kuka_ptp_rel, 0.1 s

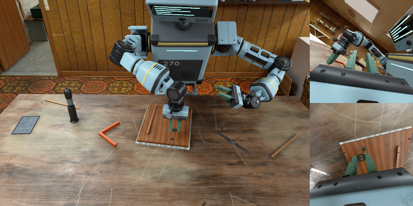R joints 134 12 -117 82 -72 69 71, 553 -49 846, 0 1 -100, -15 -99 0, 25. L joints 76 68 -75 116 30 50 -116, 437 165 984, 19 -88 44, -91 1 41, 28. Torso joints 362. Base. Camera 1426 -128 1587, -83 -1 -56, -2 100 0

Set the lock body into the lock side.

R: PTP_REL {A1 -0.26, A2 0.09, A3 -0.16, A4 0.03, A5 -0.24, A6 -0.27, A7 0.00}
R: GRIP(0.0)
